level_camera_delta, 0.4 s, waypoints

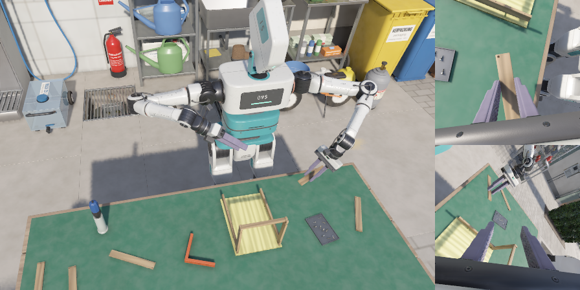R 138 993 981, 85 52 -7, 37 -68 -63, 56. L 512 1276 1070, -44 90 -6, -58 -23 78, 29. Base. Camera 1395, 3 71 71, 100 -4 0

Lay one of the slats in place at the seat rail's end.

R507539493514509480500 L427437466529457533490
